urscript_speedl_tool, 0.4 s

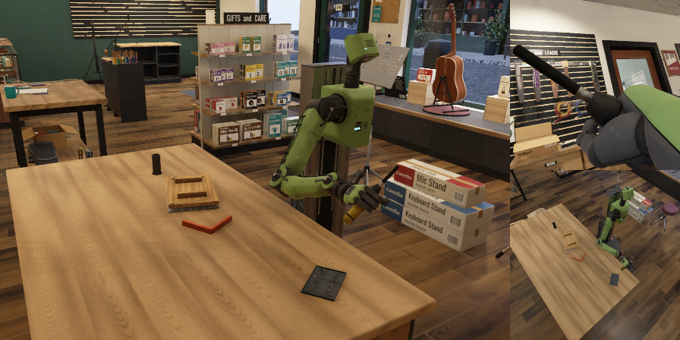R 376 529 1131, 68 37 -63, -31 -63 -71, 0, tips 35 63 103, 20 37 69, 6 36 68, -9 33 62. Base. Camera 750, 0 34 94, 100 -1 0

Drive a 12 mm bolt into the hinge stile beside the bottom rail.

speedl(in_tool([-0.024, 0.020, 0.031, -0.03, -0.33, -0.10]), a=5)
rq_move(255)
set_thumb([0.000, 0.000, 0.000])
set_index([0.000, 0.000, 0.000])
set_middle([0.000, 0.000, 0.000])
set_ring([0.001, -0.002, -0.002])
set_base([0.000, 0.000, 0.000])
